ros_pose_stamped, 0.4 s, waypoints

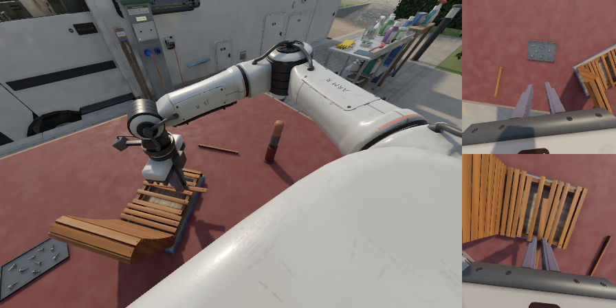R 424 -51 93, -1 -1 -100, 73 -68 0, 12. L 380 373 258, 0 0 -100, 34 -94 0, 32. Base. Head -35 50. Camera 133 -44 538, 53 -37 -77, -57 -82 0
right_pose: {position: {x: 0.4237, y: -0.0513, z: 0.0927}, orientation: {x: 0.918, y: 0.397, z: -0.006, w: 0.001}}
right_gripper: {position: 0.0125}
left_pose: {position: {x: 0.3801, y: 0.3731, z: 0.2579}, orientation: {x: -0.985, y: -0.173, z: 0.000, w: 0.002}}
left_gripper: {position: 0.0324}
base: {forward: 0.0000, left: 0.0000, turn_left: 0.000}
head: {pan: -0.610, tilt: 0.872}

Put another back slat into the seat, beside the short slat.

right_pose: {position: {x: 0.4363, y: 0.0177, z: 0.0686}, orientation: {x: 0.934, y: 0.358, z: -0.002, w: 0.001}}
right_gripper: {position: 0.0088}
left_pose: {position: {x: 0.3802, y: 0.3731, z: 0.2579}, orientation: {x: -0.985, y: -0.173, z: 0.000, w: 0.001}}
base: {forward: -0.0002, left: 0.0000, turn_left: 0.000}
